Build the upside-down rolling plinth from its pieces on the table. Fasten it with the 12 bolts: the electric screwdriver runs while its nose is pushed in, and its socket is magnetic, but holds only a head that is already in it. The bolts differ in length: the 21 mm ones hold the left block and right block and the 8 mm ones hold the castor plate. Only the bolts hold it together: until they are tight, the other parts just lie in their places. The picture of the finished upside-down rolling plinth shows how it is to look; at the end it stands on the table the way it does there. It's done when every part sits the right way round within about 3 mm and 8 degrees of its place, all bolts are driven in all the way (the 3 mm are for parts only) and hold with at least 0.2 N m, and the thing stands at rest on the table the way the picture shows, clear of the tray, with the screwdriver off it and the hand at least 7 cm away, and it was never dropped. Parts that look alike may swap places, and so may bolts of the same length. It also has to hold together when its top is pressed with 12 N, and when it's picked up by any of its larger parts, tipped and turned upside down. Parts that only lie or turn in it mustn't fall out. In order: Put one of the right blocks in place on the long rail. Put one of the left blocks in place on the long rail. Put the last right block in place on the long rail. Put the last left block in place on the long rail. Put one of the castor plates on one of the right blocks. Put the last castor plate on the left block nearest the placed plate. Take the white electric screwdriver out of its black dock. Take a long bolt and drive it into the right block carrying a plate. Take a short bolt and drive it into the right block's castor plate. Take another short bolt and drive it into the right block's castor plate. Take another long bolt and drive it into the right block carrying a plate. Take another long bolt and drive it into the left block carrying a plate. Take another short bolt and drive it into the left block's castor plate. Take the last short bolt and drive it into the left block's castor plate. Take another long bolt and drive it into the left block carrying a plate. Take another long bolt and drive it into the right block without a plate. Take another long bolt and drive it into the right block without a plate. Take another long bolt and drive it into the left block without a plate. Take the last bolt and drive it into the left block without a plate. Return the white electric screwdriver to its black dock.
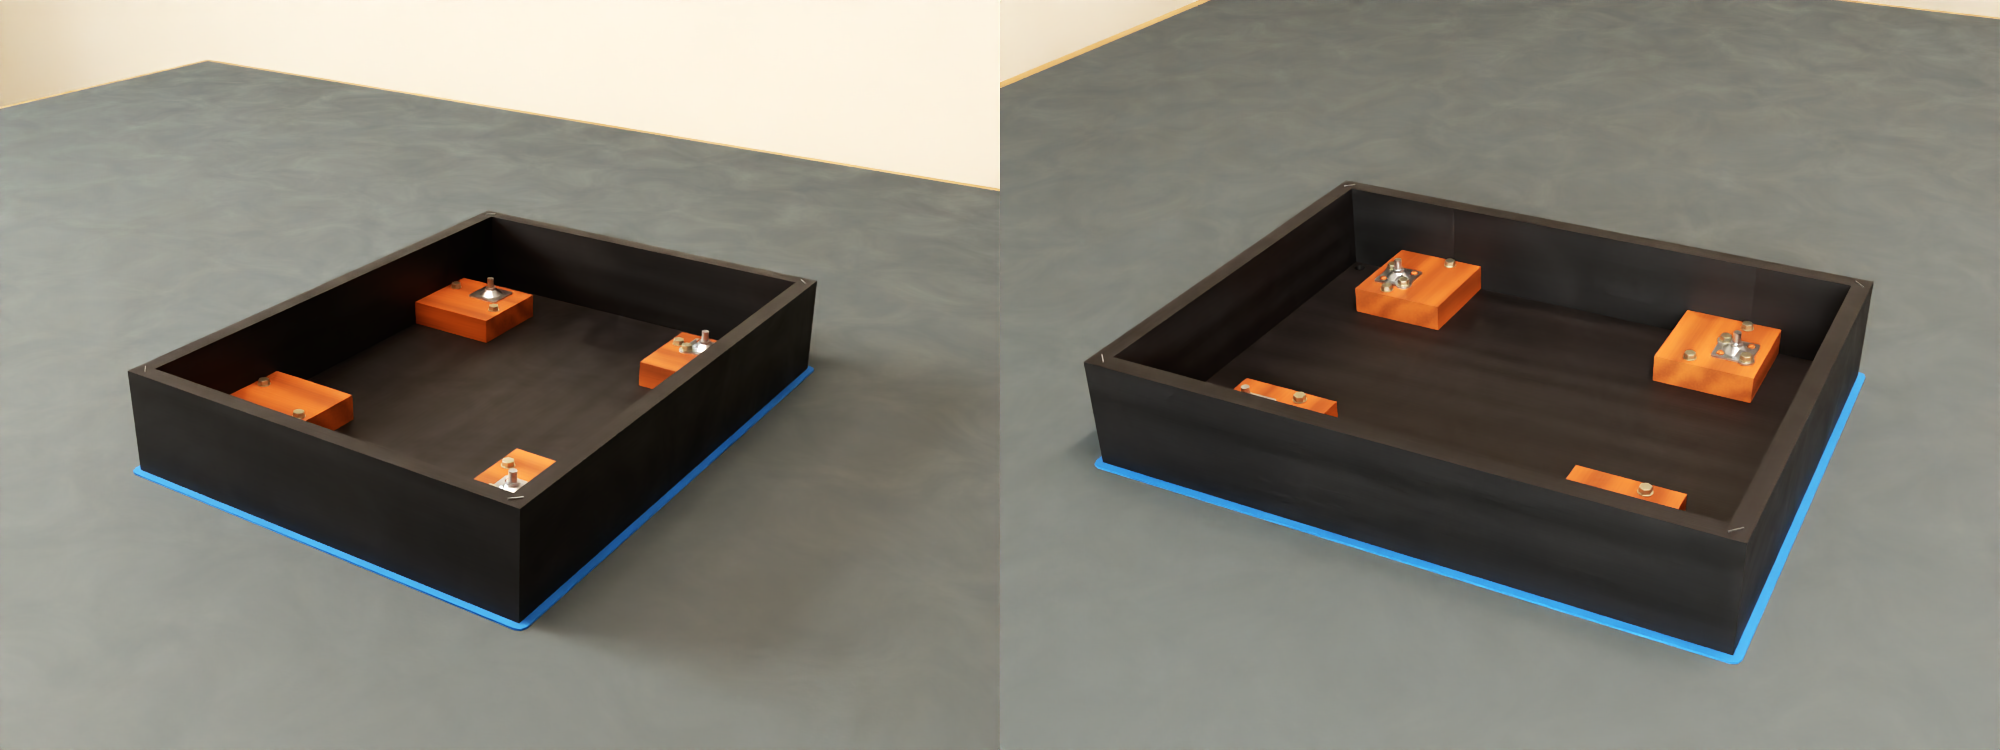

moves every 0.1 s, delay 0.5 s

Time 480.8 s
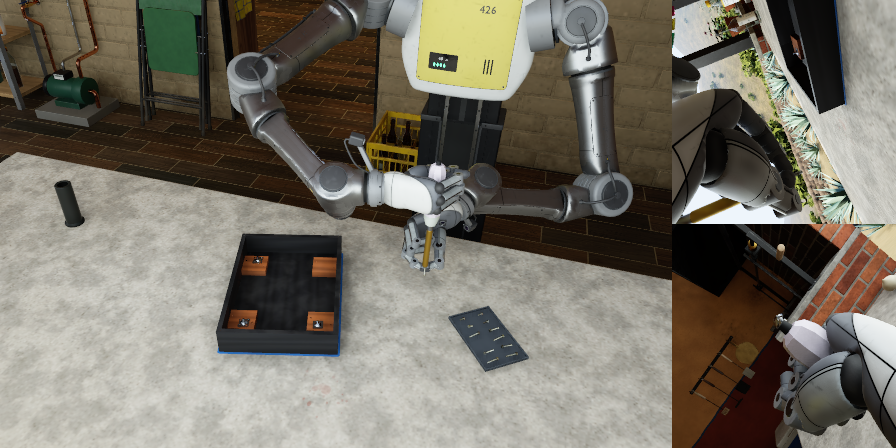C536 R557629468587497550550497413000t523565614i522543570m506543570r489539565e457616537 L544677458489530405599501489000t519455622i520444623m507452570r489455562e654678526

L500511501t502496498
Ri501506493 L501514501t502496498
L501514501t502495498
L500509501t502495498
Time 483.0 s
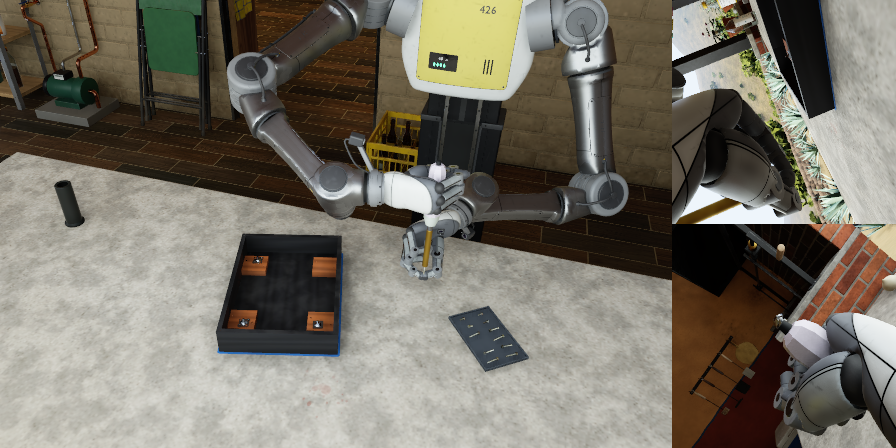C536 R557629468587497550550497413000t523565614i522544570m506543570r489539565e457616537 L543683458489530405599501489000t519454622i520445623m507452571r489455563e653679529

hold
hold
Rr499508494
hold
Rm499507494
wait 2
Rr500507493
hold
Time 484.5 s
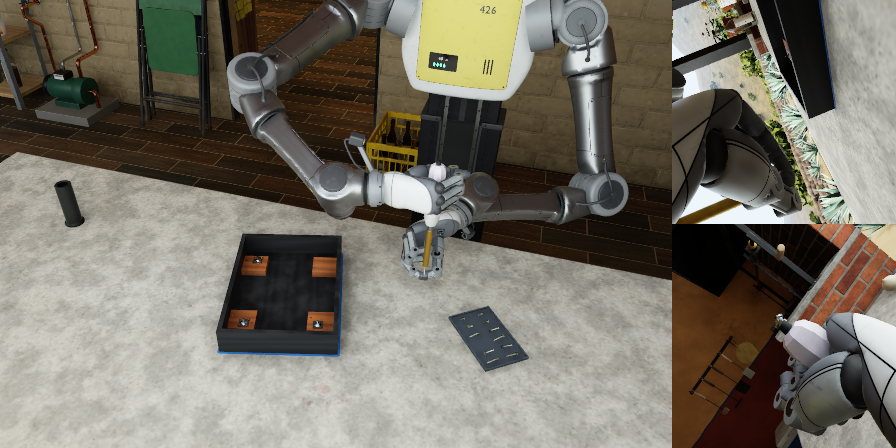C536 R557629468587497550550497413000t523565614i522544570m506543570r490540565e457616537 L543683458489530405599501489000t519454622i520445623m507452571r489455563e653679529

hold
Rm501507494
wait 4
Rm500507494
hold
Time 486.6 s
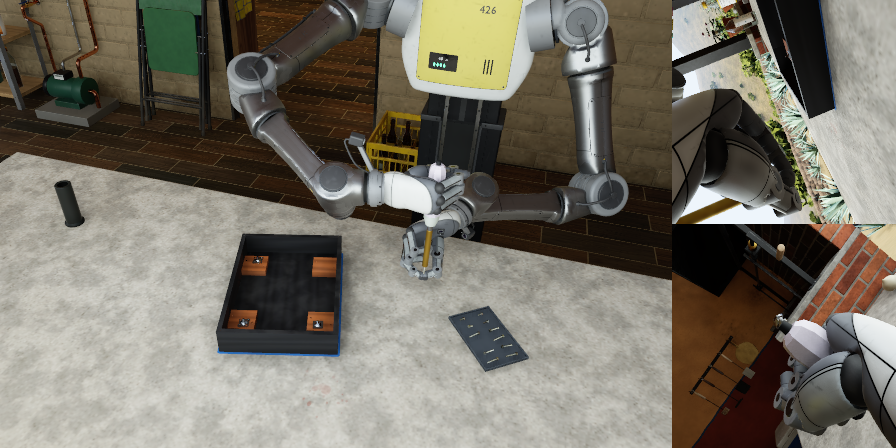C536 R557629468587497550550497413000t523565614i522544570m506543570r489539565e457616537 L543683458489530405599501489000t519454622i520445623m507452571r489455563e653679529

hold
hold
Rm501508495
hold
hold
hold
Rm500507494
hold
hold
hold
hold
Rm499507494
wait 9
Rm500507494r500507493
Ri501506492
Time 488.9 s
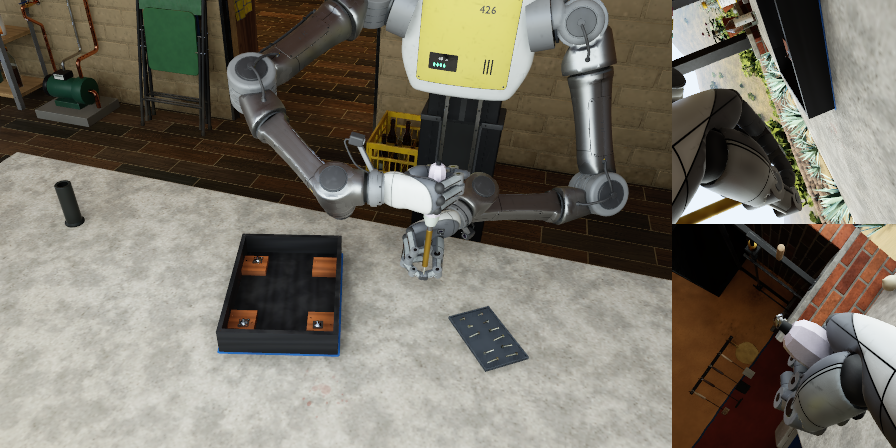C536 R557629468587497550550497413000t523565614i522544570m506543570r489539565e457616537 L543683458489530405599501489000t519454622i520445623m507452571r489455563e653679529

hold
hold
Rm501508494
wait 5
Rm499508495r499507493
hold
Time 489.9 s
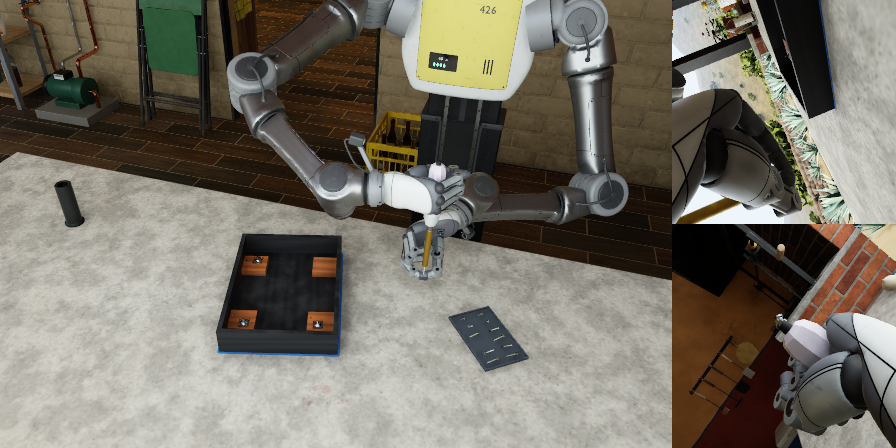C536 R557629468587497550550497413000t523565614i522544570m506543570r490539565e457616537 L543683458489530405599501489000t519454622i520445623m507452571r489455563e653679529

hold
hold
hold
Ri500506493m500507494
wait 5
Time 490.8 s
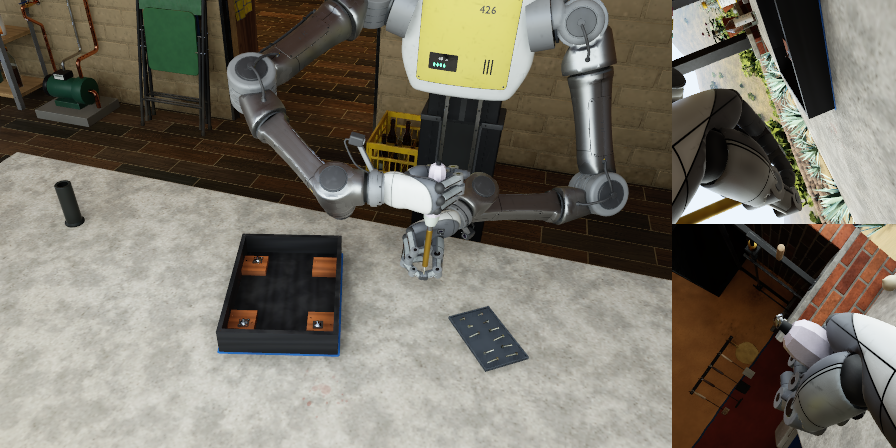C536 R557629468587497550550497413000t523565614i522544570m506543570r489539565e457616537 L543683458489530405599501489000t519454622i520445623m507452571r489455563e653679529

hold
hold
Ri501506493
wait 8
L501499502t501494498i501505498m500500501r500500501
L502497510t501486494i502512493
L504495518502500500500t502484493i503514492m500500499r500500499
Rm501507494 L514491515512499499500t502485493i502513492m500500499r500500499
R499499502 L525488508523499498500t501491496i500508496r500501500
R492500504500503501500 L530488502529500497500t500495497i500504497m500500502r500501502
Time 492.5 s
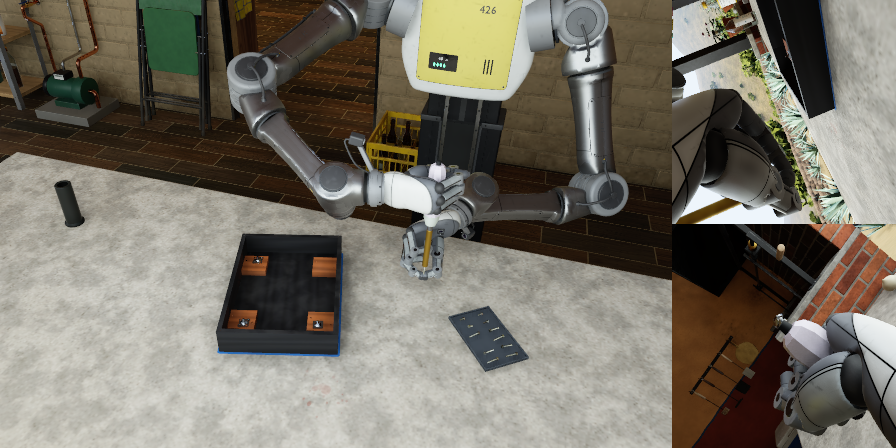C536 R557629468587497550550497413000t523565614i522544570m506543570r489539565e457616537 L543683458489530405599501489000t519454622i520445623m507452571r489455563e653679529

R482503507500506501500 L530490499532499497500t500498499i500501500m500502504r500501506
R468505511499510500500 L528492497532495497500t499504500i499495501m500502505r500501506
R458506515499513500500m500507494 L525495497530490498500t500502500i500497501m500502505r500501506
R452507518499515500500 L521499497526483500500t499505500i499495501m500500502
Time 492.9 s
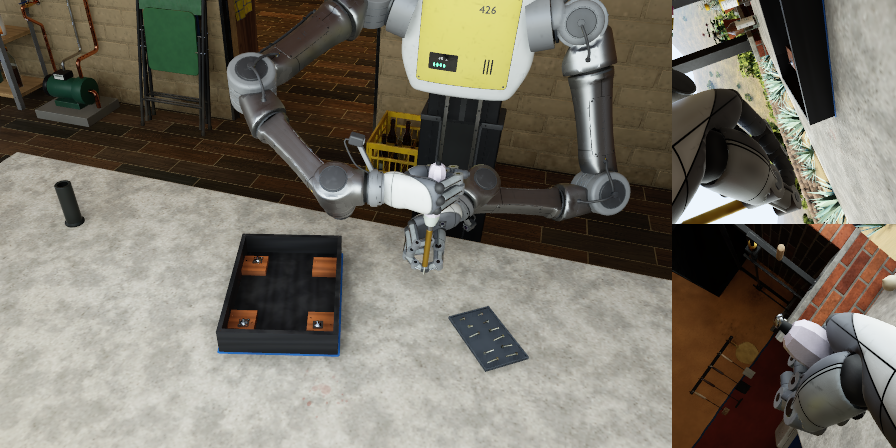C536 R557629469587497550550497413000t523565614i522544570m506543570r489539565e457616537 L548681463490541409599502490000t519453622i520446623m507452571r489455563e659676526

R450507519500516500500 L518503496521476501500i499496500m500500502
R450507518500516500500m499507494 L513506497516472502500i499496500m500499502
R451507517500515500500 L510509498512470502500
R452508516499515500500 L509510498510469503500t500501500m499499502
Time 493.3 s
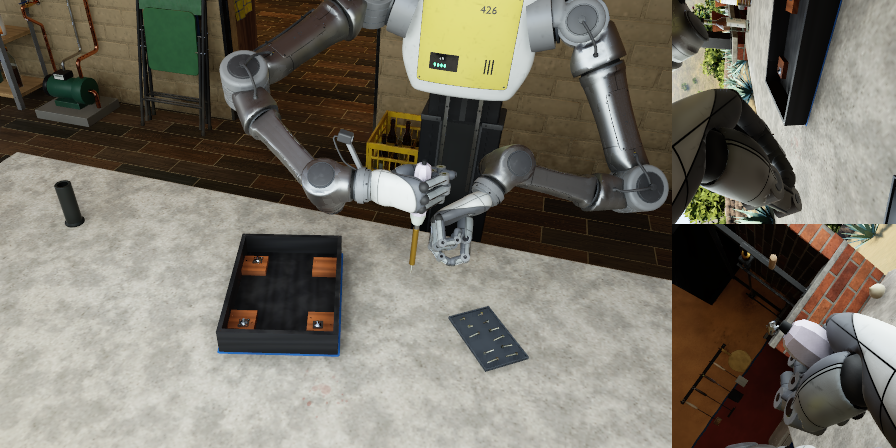C536 R548631471592497540540497408000t523565614i522544570m506543570r489539565e447619550 L560680463496576436600502495000t519456622i519443624m507454575r489456569e667665512

R452508516499516500500 L509510498509469504500
R452507518500516500500 L510511498508469505500
R452506519500516499500 L510511498507469506500
R453507518500516499500 L511511498506469507500
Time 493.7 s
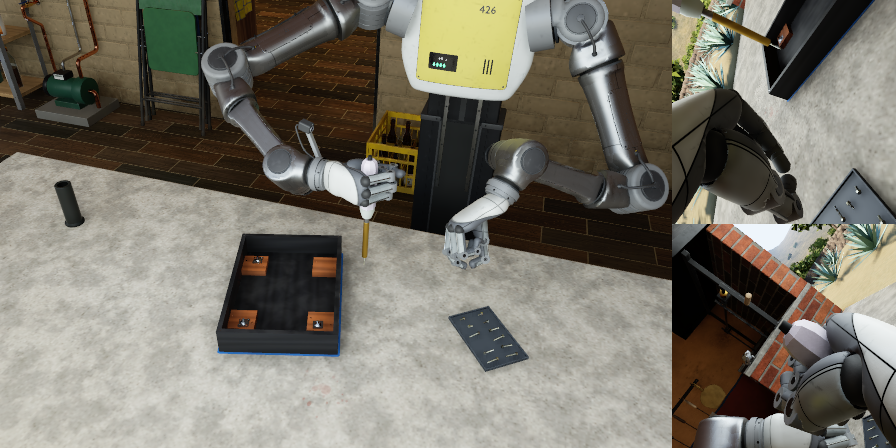C536 R526635477599497517517497401000t523565614i522544570m506543570r489539565e436622573 L568682463510592461595502530000t518460623i519438624m507454578r489457571e661670516

R454508516499515500500 L511510498505469507500e479512519
R454509516499515500500 L511511498504469507500
R453509517500516499500 L511512498503468508500
R455509517500516499500m500508495e509515539 L511512498502469509500e482510520
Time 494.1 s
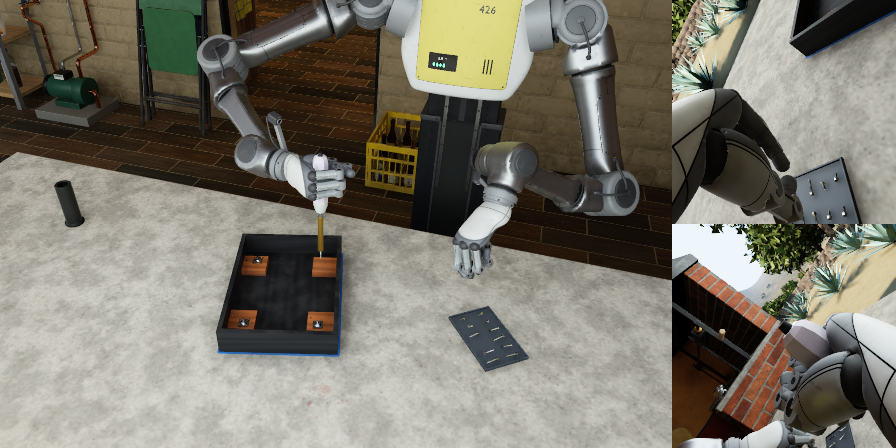C536 R505638484600497493493497400000t523565614i522544570m506543569r489539564e431624595 L572688463517597481572501569000t518461623i519438624m507454580r489457571e651677524

R460510515499515500500 L511512499501470509500e493505511
R472516509499511500500 L511518499500472508500e501503509
R483522504500506500500 L510524500499476507500e506502508
R493522501 L506526500500486504500
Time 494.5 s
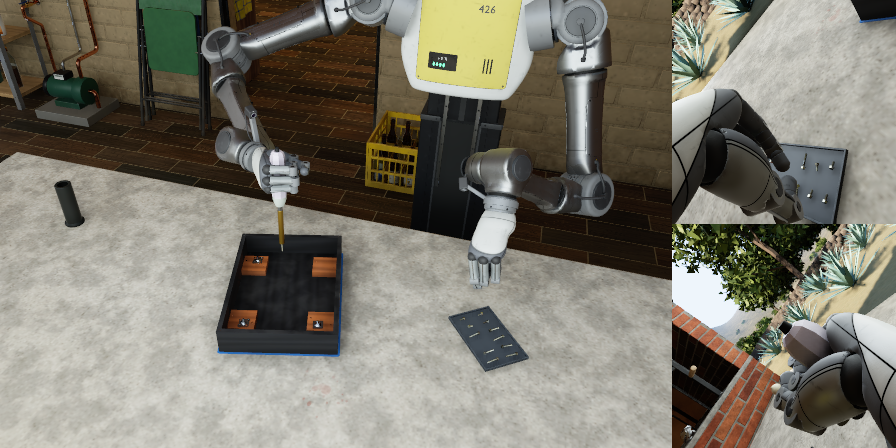C536 R484642490596497471471496405000t523565614i522544570m506543569r489539564e432626614 L576692463510599496535500594000t518461623i519438624m507454580r489457571e643683533

R498519500500501500500 L503522500500495501500e504501505
R501511501 L501512501
Rm501507494
hold
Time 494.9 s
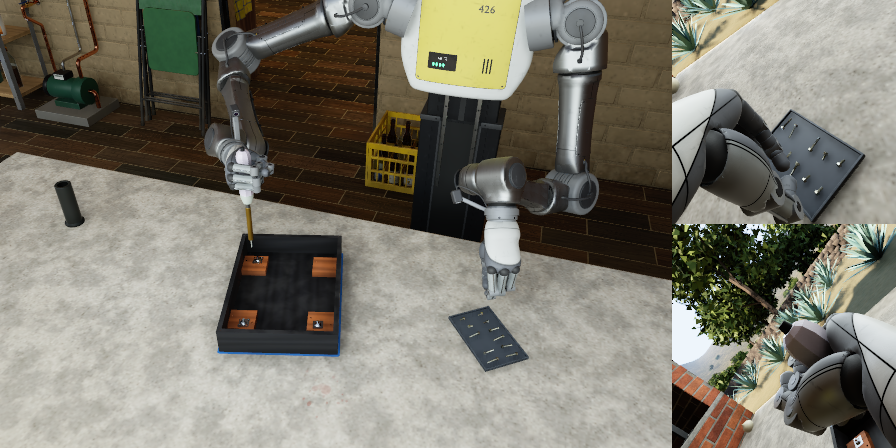C536 R469648494589496454454496412000t523565614i522544570m506543570r489539565e436632623 L579699463498600499493500600000t518461623i519438624m507454580r489457571e642684539

hold
hold
Rm500507494
hold
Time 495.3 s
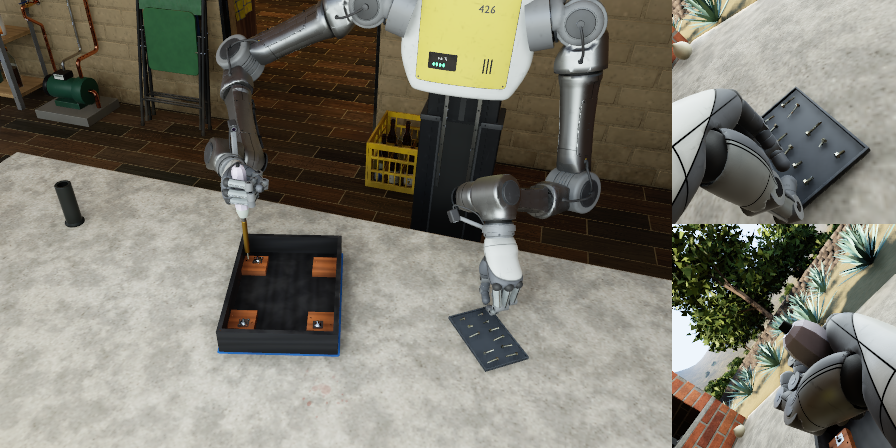C536 R467656494588496452452496412000t523565614i522544570m506543570r489539565e437635623 L580707463496600499485500599000t518461623i519438624m507454580r489457571e644685540

hold
hold
hold
Rm499507494
hold
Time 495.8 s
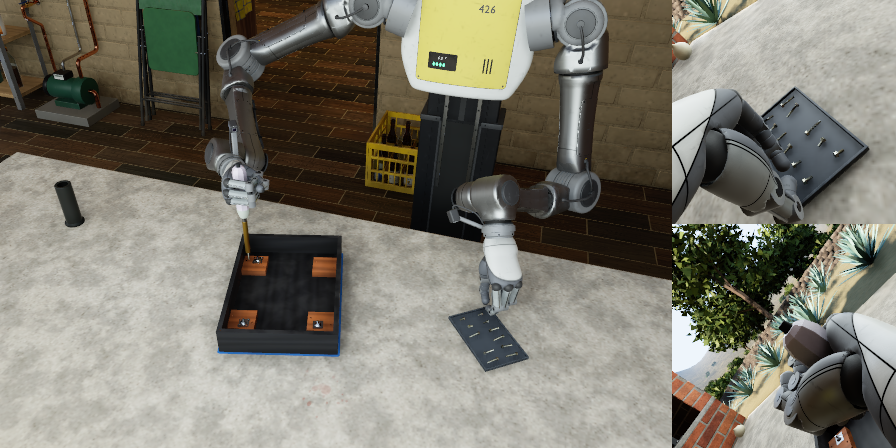C536 R467656494588496452452496412000t523565614i522544570m506543570r489539565e437635623 L580707463496600499485500599000t518461623i519438624m507454580r489457571e644685540

hold
hold
hold
hold
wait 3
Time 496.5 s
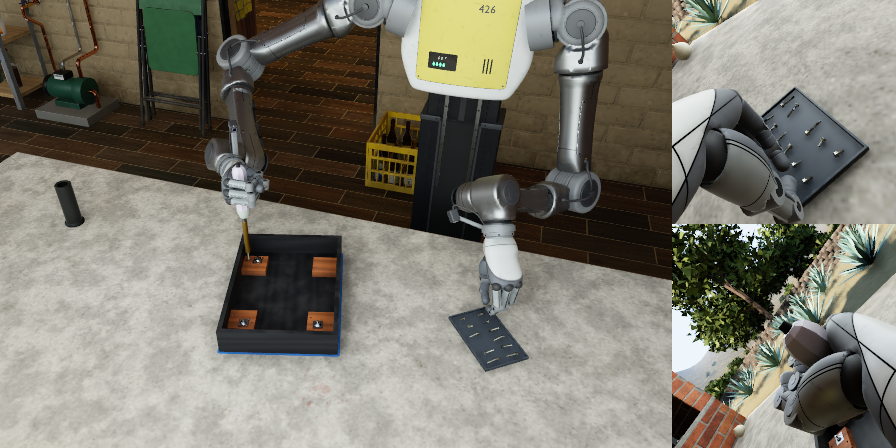C536 R467656494588496452452496412000t523565614i522544570m506543569r489539564e437635623 L580707463496600499485500599000t518461623i519438624m507454580r489457571e644685540

hold
Rm501507495
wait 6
Rm499507494
hold
hold
hold
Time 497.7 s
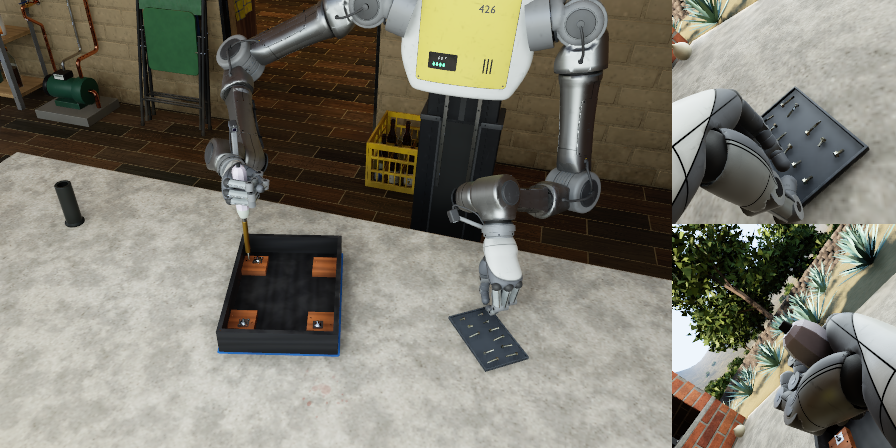C536 R467656494588496453452496412000t523565614i522544570m506543570r489539565e437635623 L580707463496600499485500599000t518461623i519438624m507454580r489457571e644685540

R500498501
R498499501
R496500501
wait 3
Rm501507495
R501498501
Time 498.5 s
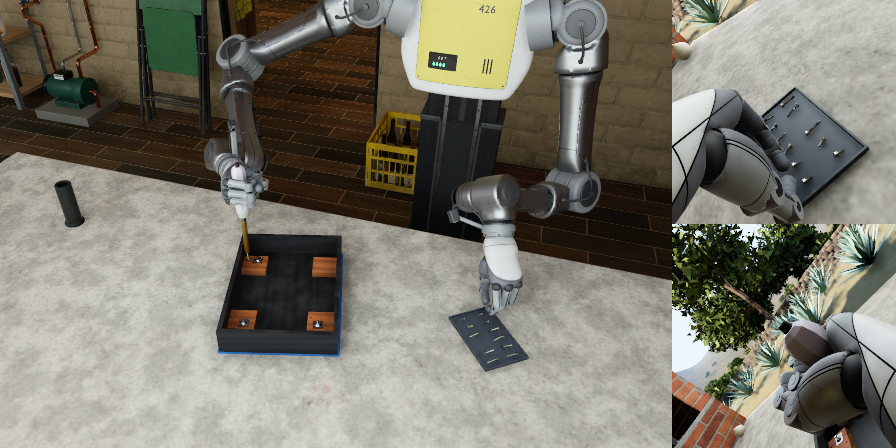C536 R466656495588496453452496412000t523565614i522544570m506543570r489539565e437635623 L580707463496600499485500599000t518461623i519438624m507454580r489457571e644685540

hold
hold
hold
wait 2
Rm499507494
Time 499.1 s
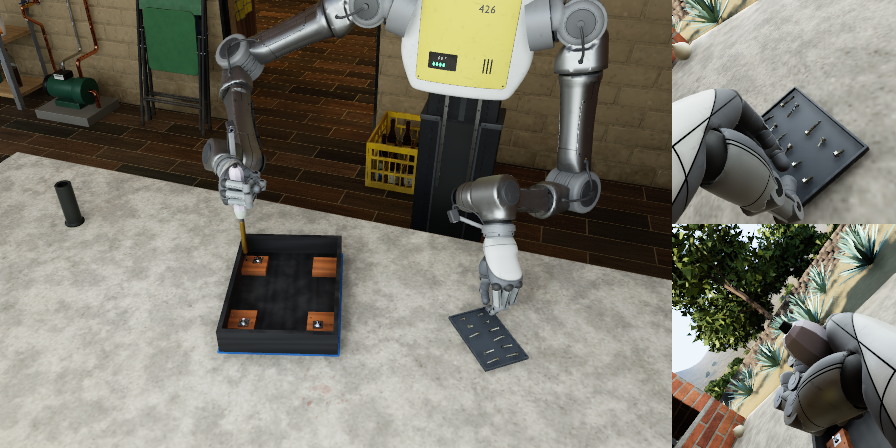C536 R465656495588496453452496412000t523565614i522544570m506543570r489539565e437635622 L580707463496600499485500599000t518461623i519438624m507454580r489457571e644685540

hold
hold
hold
hold
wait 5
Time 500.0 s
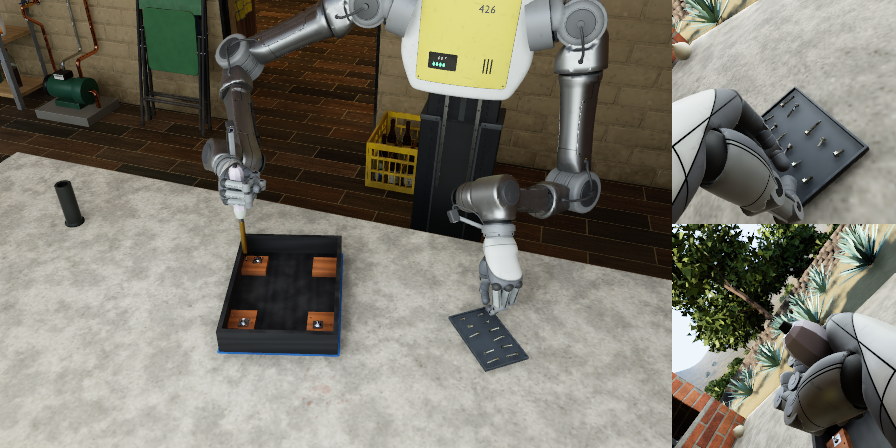C536 R465656495588496452452496412000t523565614i522544570m506543570r489539565e437634622 L580707463496600499485500599000t518461623i519438624m507454580r489457571e644685540

Rm501507494
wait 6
Rm500507495
hold
hold
Rm499507494r499507493
hold
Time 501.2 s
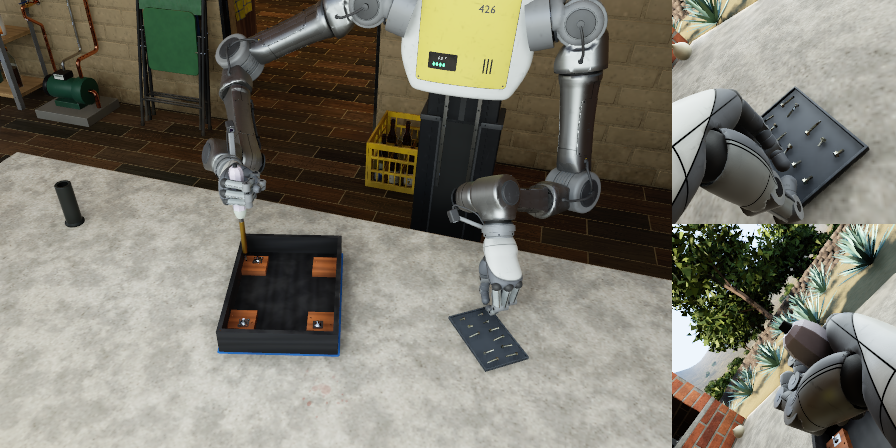C536 R465656495588496453452496412000t523565614i522544570m506543570r489539565e437634622 L580707463496600499485500599000t518461623i519438624m507454580r489457571e644685540

hold
R502499500
R502500500
R502501500
R502501501
R501501501
R501501501
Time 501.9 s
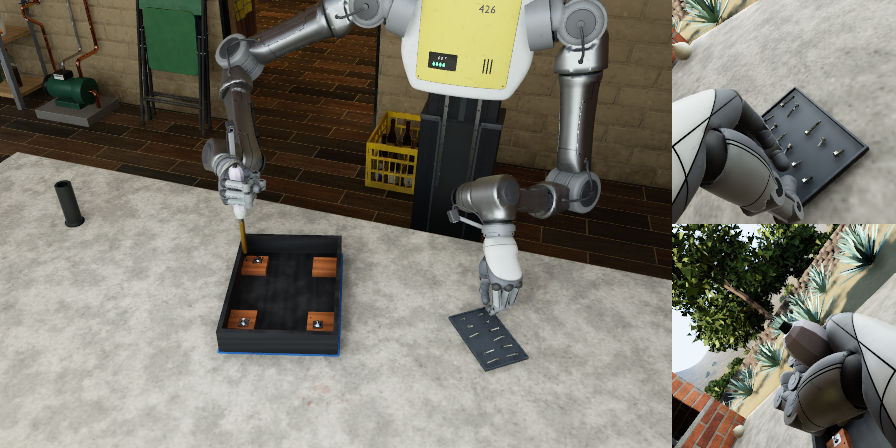C536 R465656495588496452452496412000t523565614i522544570m505543570r489539564e437635622 L580707463496600499485500599000t518461623i519438624m507454580r489457571e644685540

hold
Rm501507495 L501500500
hold
hold
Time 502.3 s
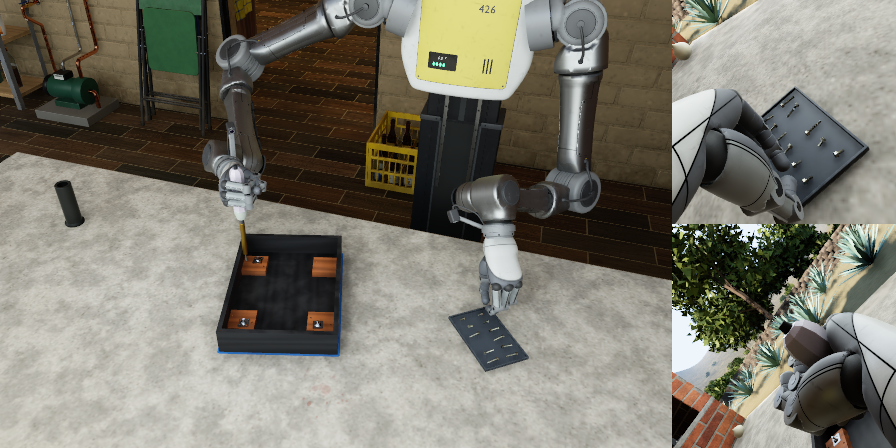C536 R466657494588496453452496412000t523565614i522544570m505543570r489539564e437635622 L580707463496600499485500599000t518461623i519438624m507454580r489457571e644685540

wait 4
Rm499507494
hold
hold
hold
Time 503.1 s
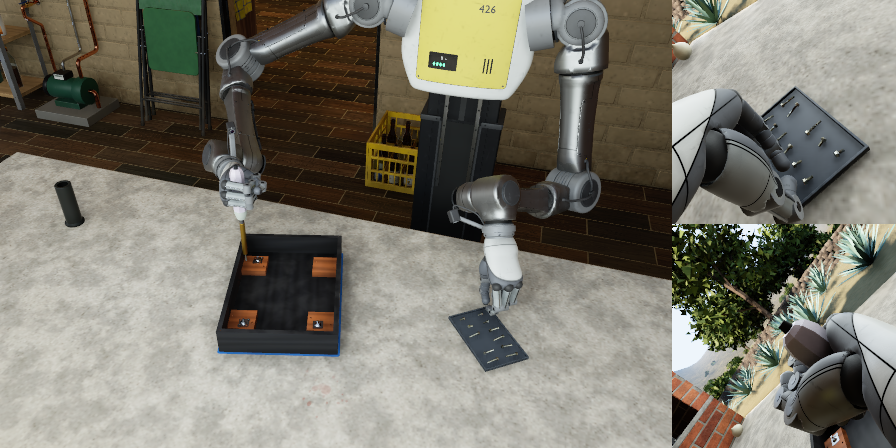C536 R466657494588497453452496412000t523565614i522544570m506543570r489539565e437635622 L580707463496600499485500599000t518461623i519438624m507454580r489457571e644685540

hold
hold
hold
hold
Rm500507494
hold
Rr500507493
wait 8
Rr499507493
hold
hold
hold
R501500501
R501497501
R501495501m501507495
R501495501
R502496502
R502498502
Rm500507494
R501500501
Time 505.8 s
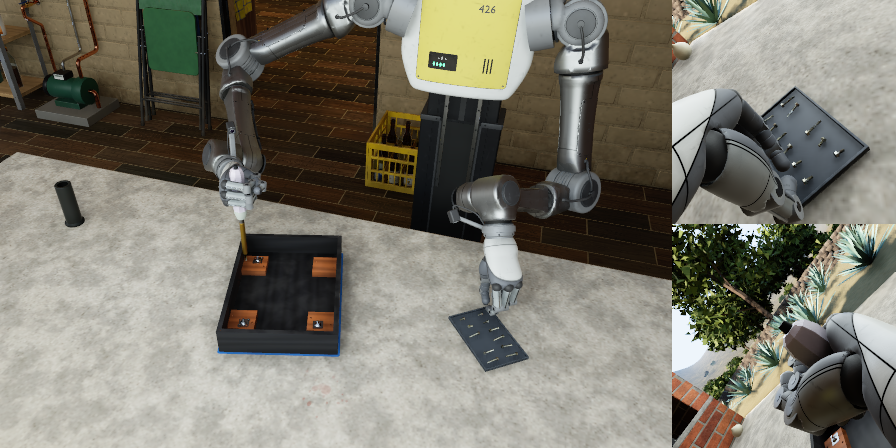C536 R466656494588496452452496412000t523565614i522544570m506543570r489539565e437635622 L580707463496600499485500599000t518461623i519438624m507454580r489457571e644685540

R501501501
R501501501
R502500500m499507494
hold
